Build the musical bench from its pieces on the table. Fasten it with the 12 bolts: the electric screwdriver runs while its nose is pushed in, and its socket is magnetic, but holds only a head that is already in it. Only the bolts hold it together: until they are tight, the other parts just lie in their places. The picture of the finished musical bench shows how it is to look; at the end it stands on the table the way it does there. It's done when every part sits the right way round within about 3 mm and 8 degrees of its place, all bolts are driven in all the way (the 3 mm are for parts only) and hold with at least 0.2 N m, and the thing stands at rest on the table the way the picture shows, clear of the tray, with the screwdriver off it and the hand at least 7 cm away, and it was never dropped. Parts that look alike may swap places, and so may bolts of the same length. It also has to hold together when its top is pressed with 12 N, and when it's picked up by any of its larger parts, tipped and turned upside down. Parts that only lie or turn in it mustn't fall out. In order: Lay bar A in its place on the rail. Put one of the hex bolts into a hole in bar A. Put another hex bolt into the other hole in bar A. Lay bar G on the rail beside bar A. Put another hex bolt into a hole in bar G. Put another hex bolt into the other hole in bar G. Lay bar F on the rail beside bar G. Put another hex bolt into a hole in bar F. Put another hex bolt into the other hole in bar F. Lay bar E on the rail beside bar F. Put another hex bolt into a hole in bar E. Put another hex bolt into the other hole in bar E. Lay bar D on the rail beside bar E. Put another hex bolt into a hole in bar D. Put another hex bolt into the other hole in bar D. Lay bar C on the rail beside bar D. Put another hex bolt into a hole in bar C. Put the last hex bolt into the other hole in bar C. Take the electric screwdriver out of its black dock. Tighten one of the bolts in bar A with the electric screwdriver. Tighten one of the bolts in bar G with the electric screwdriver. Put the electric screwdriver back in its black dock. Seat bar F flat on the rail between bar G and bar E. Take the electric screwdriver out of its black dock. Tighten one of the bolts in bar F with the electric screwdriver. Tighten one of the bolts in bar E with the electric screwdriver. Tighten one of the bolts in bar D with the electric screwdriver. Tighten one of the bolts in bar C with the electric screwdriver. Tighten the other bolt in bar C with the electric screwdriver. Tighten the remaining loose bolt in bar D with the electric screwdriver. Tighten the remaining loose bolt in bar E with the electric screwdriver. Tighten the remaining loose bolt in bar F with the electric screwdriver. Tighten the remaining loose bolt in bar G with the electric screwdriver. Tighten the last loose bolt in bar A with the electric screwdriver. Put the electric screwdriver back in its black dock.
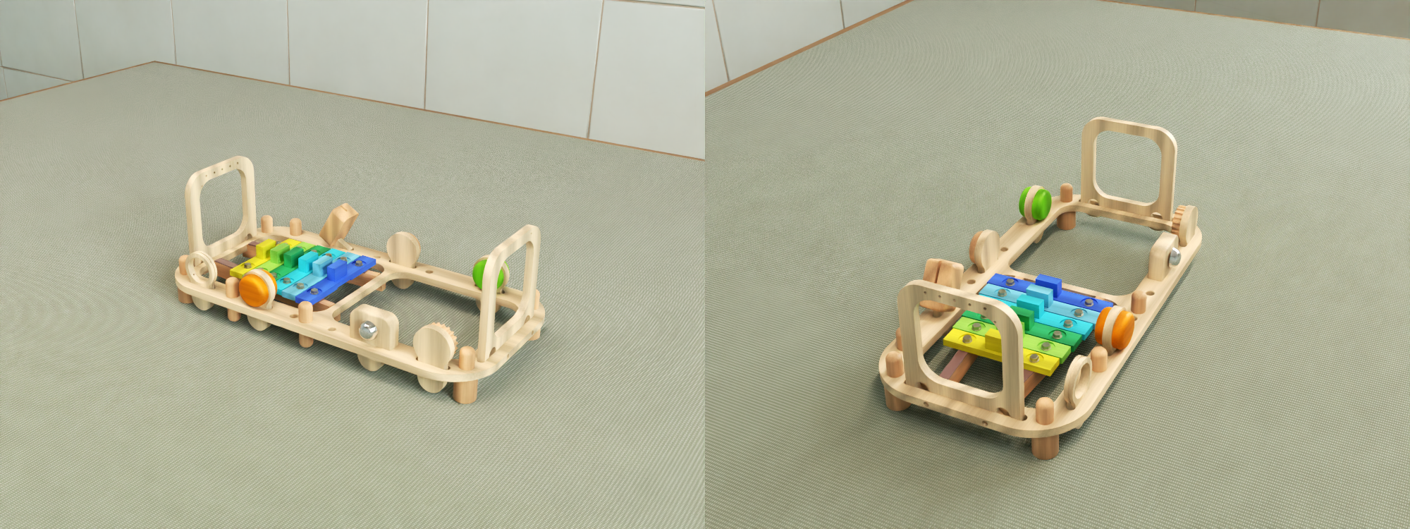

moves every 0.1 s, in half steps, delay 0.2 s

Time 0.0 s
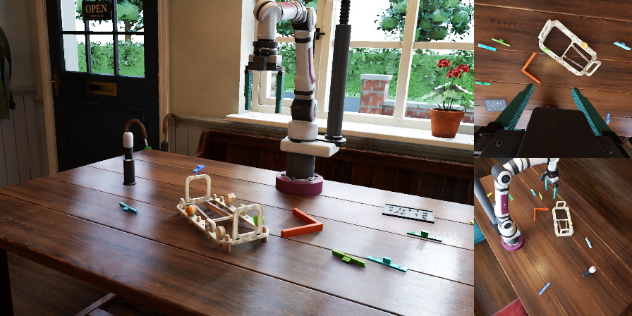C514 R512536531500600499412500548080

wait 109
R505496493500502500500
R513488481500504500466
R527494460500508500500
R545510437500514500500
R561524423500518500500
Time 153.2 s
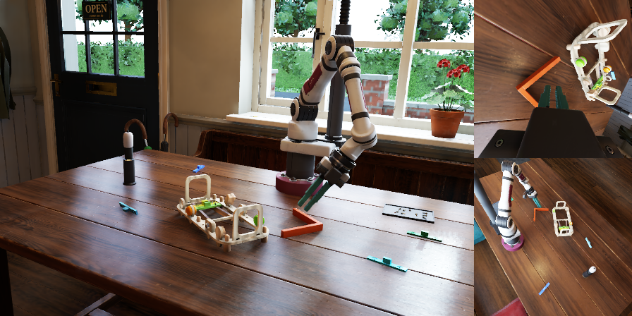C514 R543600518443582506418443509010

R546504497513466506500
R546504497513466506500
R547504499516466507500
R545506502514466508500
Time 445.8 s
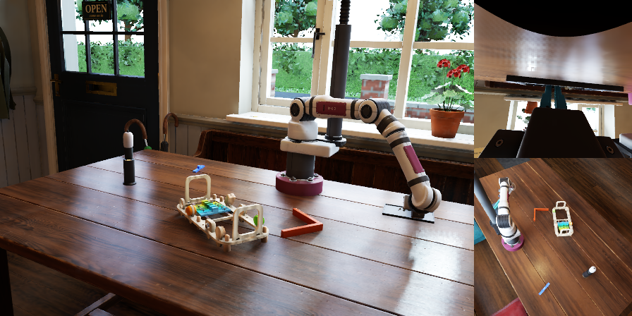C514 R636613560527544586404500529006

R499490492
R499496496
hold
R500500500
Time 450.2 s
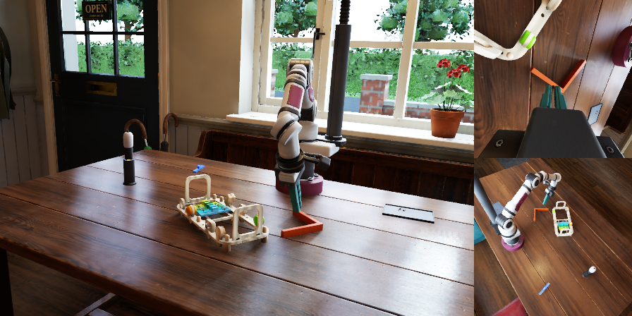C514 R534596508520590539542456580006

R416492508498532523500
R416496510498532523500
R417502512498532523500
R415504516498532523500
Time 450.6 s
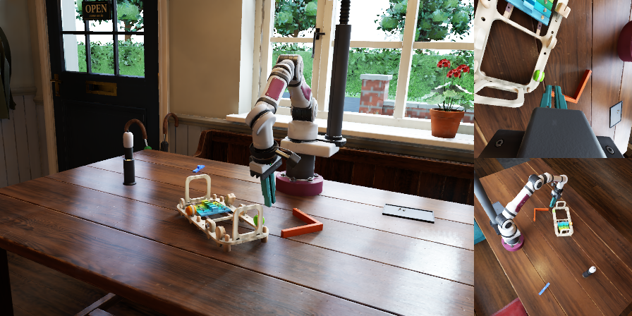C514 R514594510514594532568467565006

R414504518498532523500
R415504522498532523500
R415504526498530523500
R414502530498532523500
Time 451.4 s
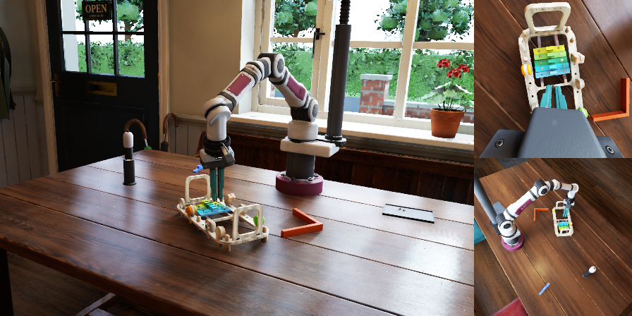C514 R481595519500597526596492528006

R485544507
R496530503498502502500
R500514500
hold
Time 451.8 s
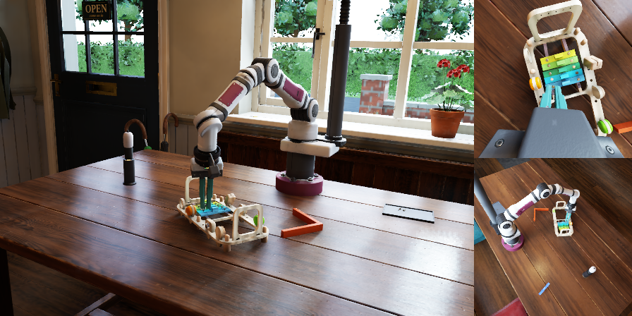C514 R474604522497596526598498519006

hold
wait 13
R500502498497500496500
R500504498495500497500
R500504500495500497500
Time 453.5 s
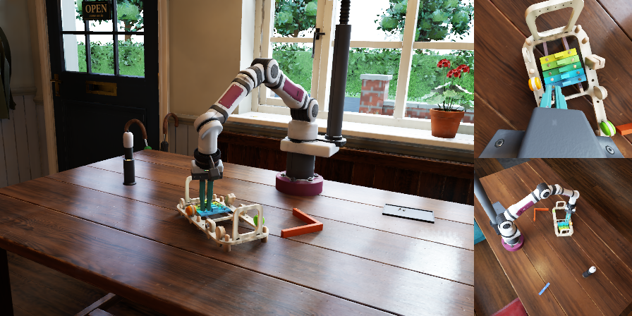C514 R475604522497597526598498519006

R500504500496500499500
hold
hold
hold
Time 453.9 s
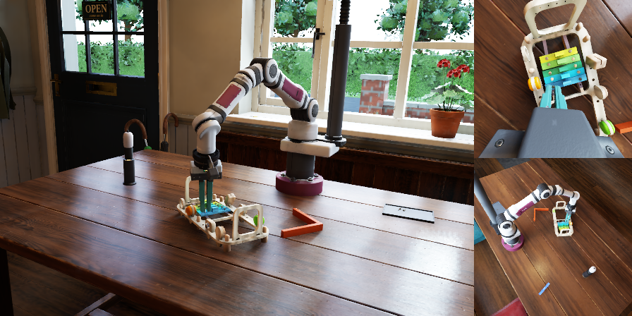C514 R475605522499597523598497520006

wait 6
R500504500
R500508500
R500508500
hold
R500502500
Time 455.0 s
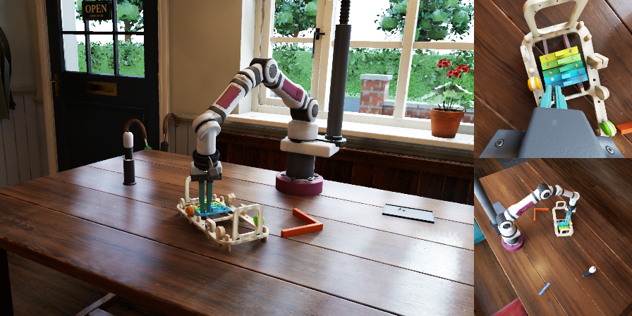C514 R474606522499597522598497519006

hold
hold
hold
hold
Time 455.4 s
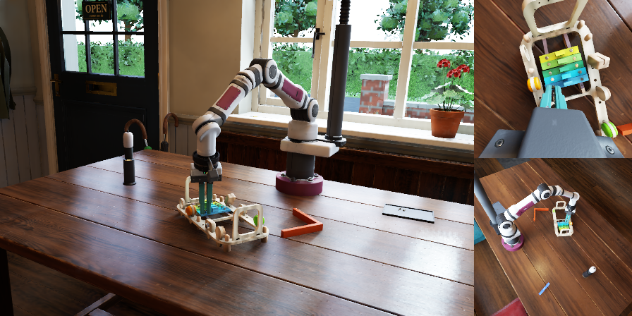C514 R474607522499597522598497519006

hold
R500500500500500500514
R500500500500500500506
hold
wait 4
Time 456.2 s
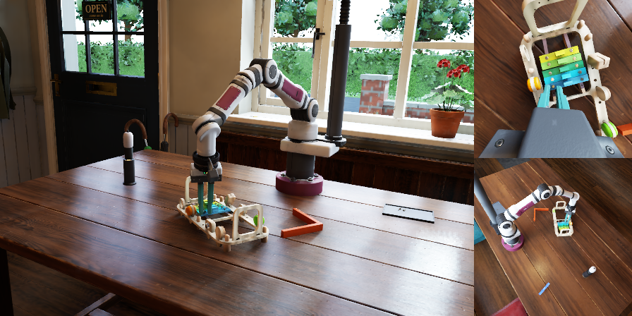C514 R474607522499597522598497519012

hold
hold
hold
hold
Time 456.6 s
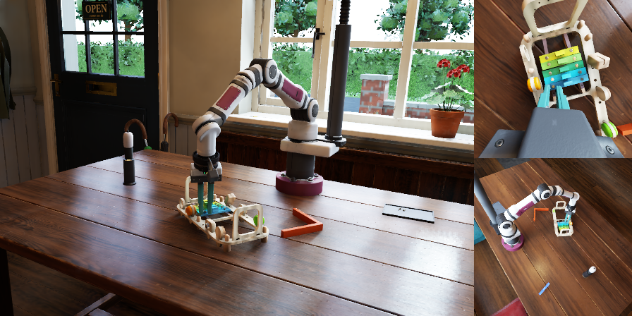C514 R474607522499597522598497519012

hold
hold
hold
hold
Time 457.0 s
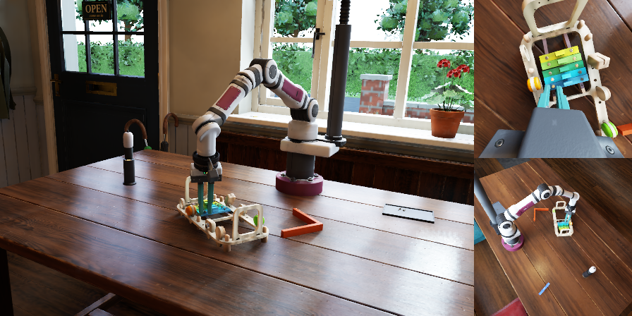C514 R474607522499597522598497519012

hold
hold
hold
hold
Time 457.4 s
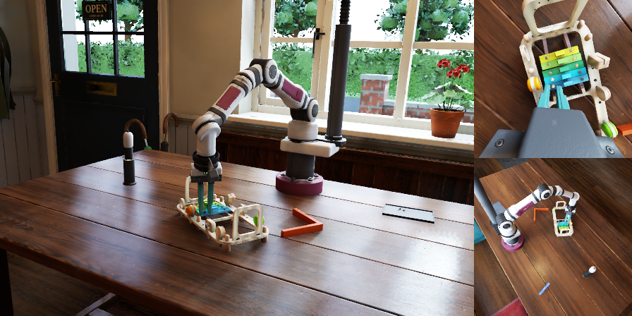C514 R474607522499597522598497519012

hold
hold
hold
hold
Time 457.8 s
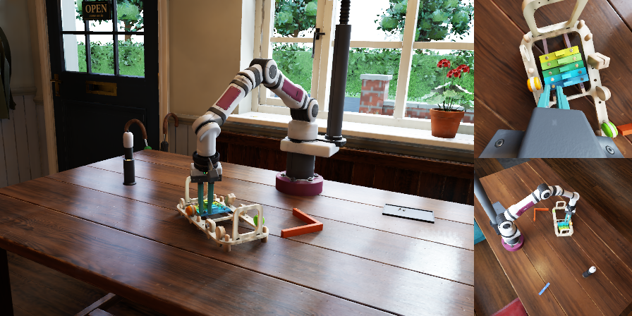C514 R475607522499597522598497519012

hold
hold
hold
hold
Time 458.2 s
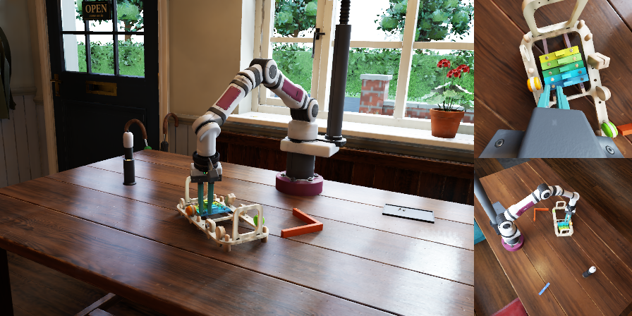C514 R474607522499597522598497519012

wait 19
R500488500
R500468500
R493448507500498498500
R480434522499494496500
R462434538499490494534
R447444555499486492500
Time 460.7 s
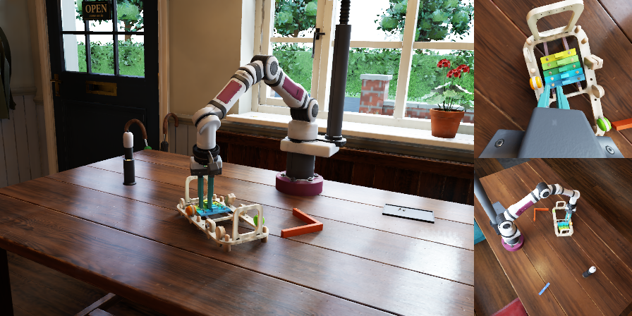C514 R473599523499598522598496521012

R440454568496482491500
R441460574496480491500
R443472578496480491500
R446488583497480493500
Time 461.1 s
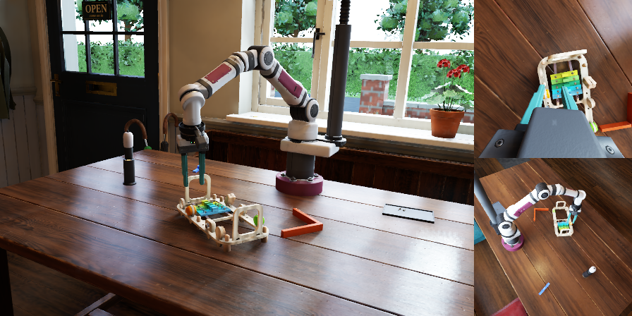C514 R462587535502598519594492532046

R450502589497480493500
R452512590497480493500
R454518592495480495500
R460520593495480495500
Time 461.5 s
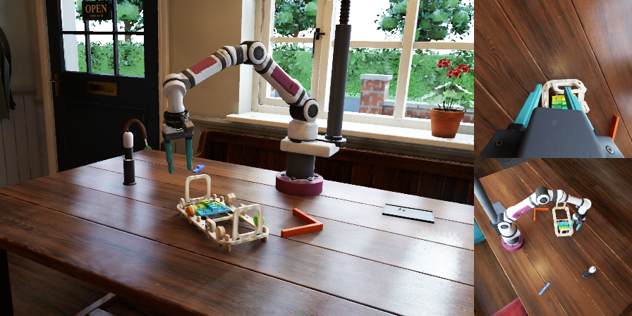C514 R452585550505599516589488544046

R467518596495480497500
R474518599495478497500
R476518600493478497500
R478520602493480497500
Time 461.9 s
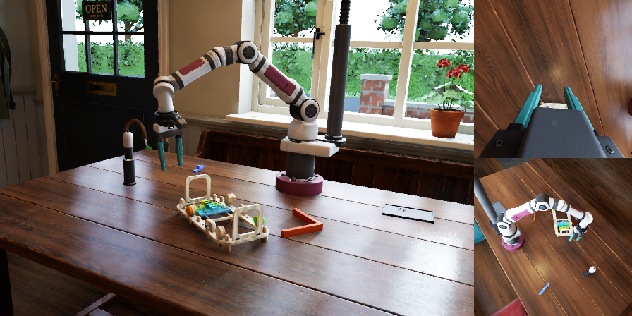C514 R443589573507599512580487559046

R483520603496480499500
R489518602496480499500
R493518601496480499500
R497518602496480501500
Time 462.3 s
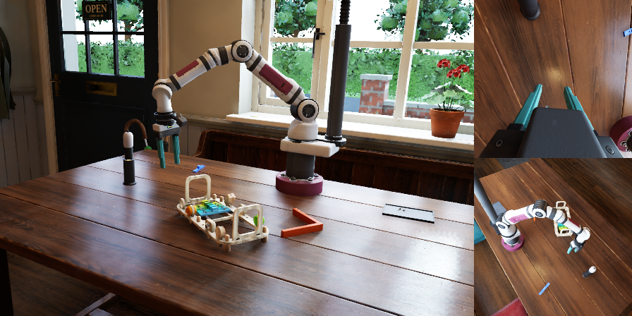C514 R439593591507599508571489570046

R503518601496480501500
R507516600496480501500
R513514601496480501500
R517512603496480503500
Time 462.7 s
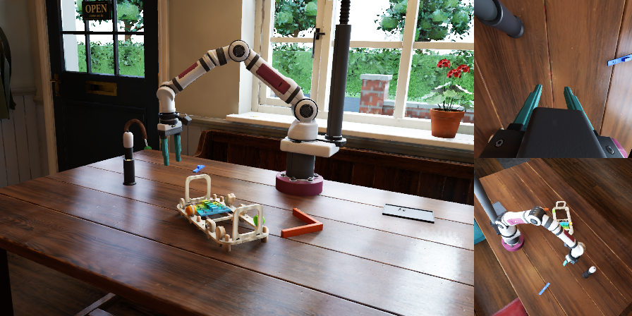C514 R438597616506600504558493581046

R523514600496480503500
R529518598498480502500
R534518595498480502500
R536516595499480504500
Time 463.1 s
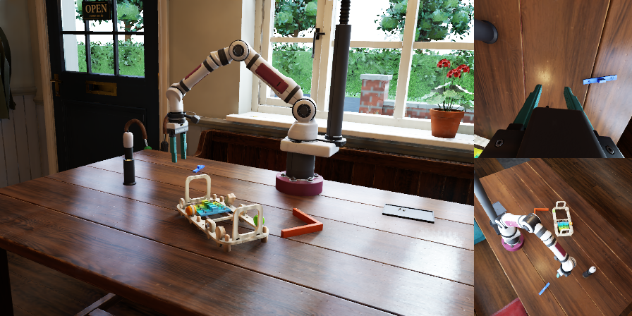C514 R441599634504600501548497588046

R540514592501480504500
R541516588501482504500
R536520571500486502500
R523526545502492500500
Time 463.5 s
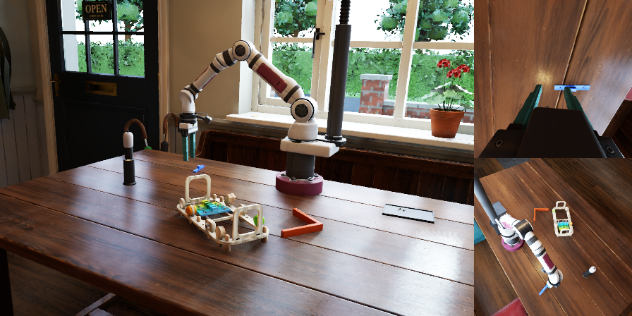C514 R450603657501600500533500595046

R512524522502496500500
hold
R500502502
hold
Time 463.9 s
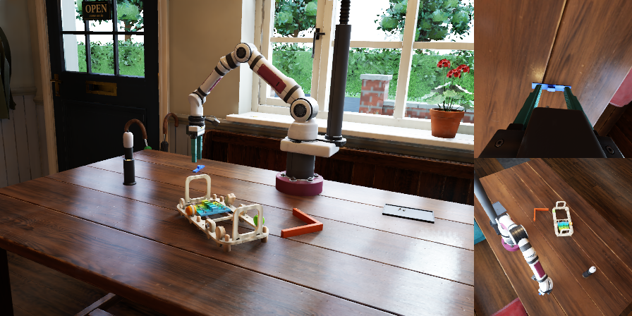C514 R454608665500600499527500596046

hold
hold
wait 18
R503504495500500500484
R510514490
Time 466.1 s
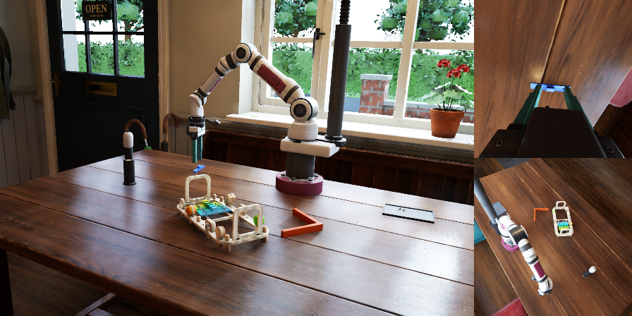C514 R454608665500600500527500596046

R512520488
R508520490
R503518495
R502518500
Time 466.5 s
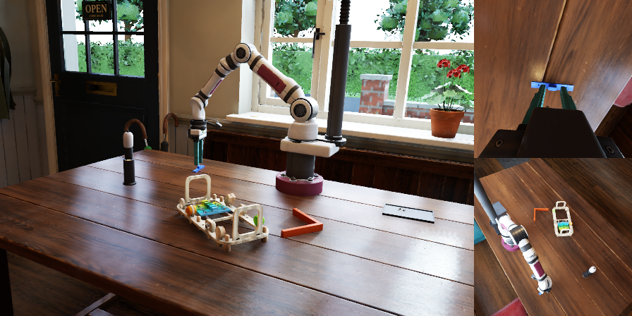C514 R456611663500600500527500596030

R502514500500500502482
hold
R500502500500500500500
hold
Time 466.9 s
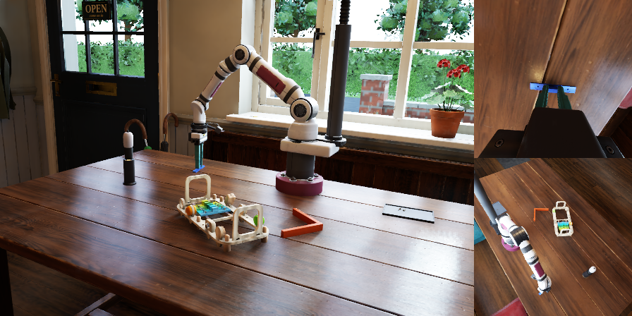C514 R456614663499600500527500596017

hold
R500502500500500500490
hold
hold
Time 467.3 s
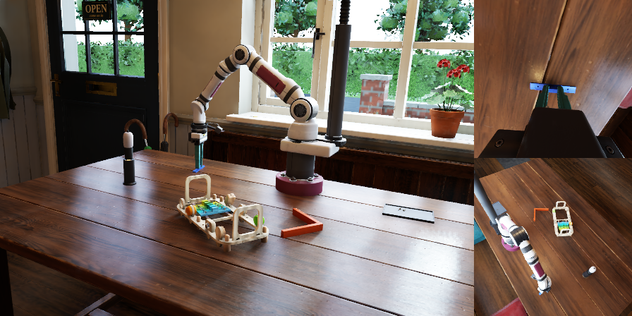C514 R456614663500600500528500596017

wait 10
R500494500
R500474500
R493456487500502500500
R478454457500508500500
R464462427500512500500
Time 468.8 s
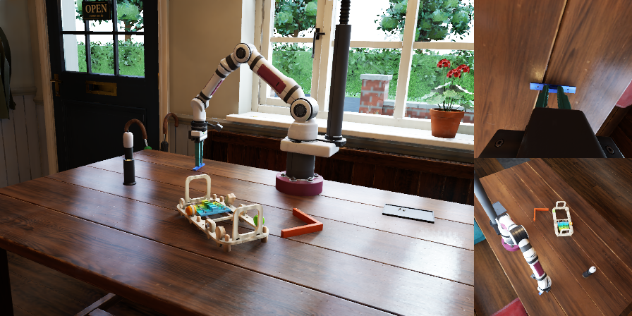C514 R456609662499600500528500596017

R461470410500512500500
R461476401498514500500
R465480399498516500500
R469480398498514500500
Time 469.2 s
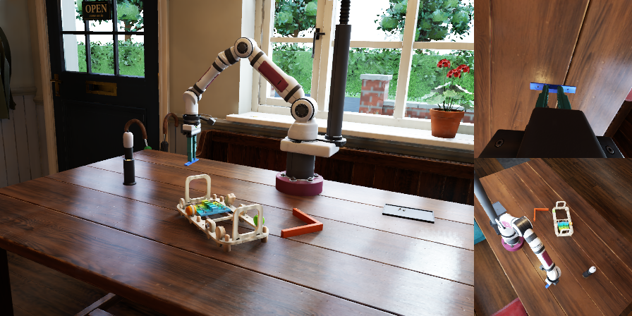C514 R449602647500600502535499594017

R476480395498514500500
R484478391498514500500
R488476392498516500500
R492476392498516500500
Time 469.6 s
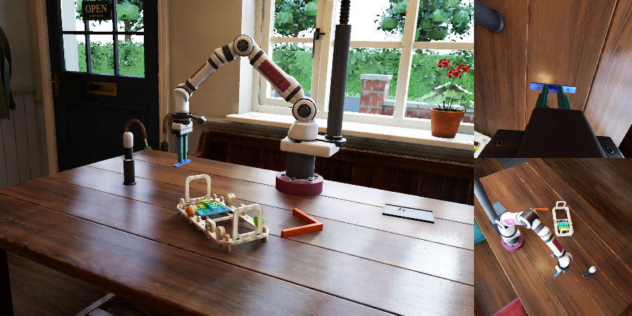C514 R443598623500600502546499589017

R496478391498516500500
R500480394498514500500
R507480395496514501500
R512478392496514501500
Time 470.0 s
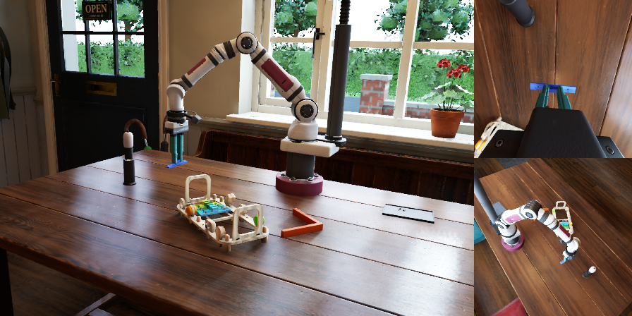C514 R442593603500600502555498583017

R518478391498514500500
R524480392498514500500
R531480394498516498500
R538480397498516498500
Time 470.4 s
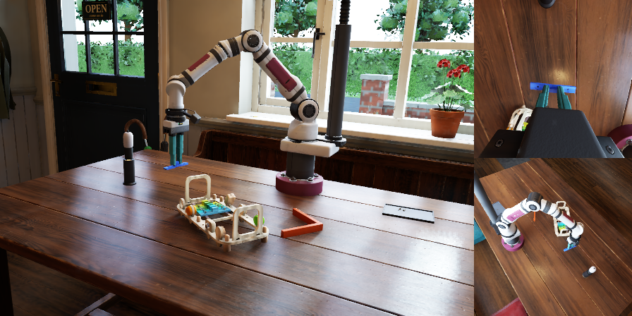C514 R446589581499600502563499577017

R544478400498514498500
R549478405498514500500
R554482406498514500500
R558490406498514500500
